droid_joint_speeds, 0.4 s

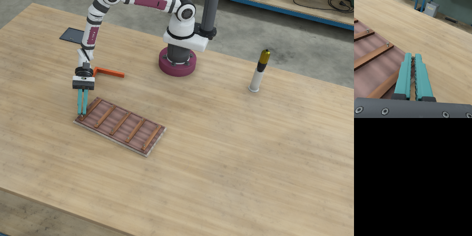R joints 53 66 96 76 77 -11, 455 -233 804, 86 35 -36, 42 -90 13, 6. Camera 1196 291 1781, -65 -14 -75, -31 95 9

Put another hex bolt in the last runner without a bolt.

[-0.01, 0.02, -0.01, 0.01, 0.00, -0.01, 1.00]
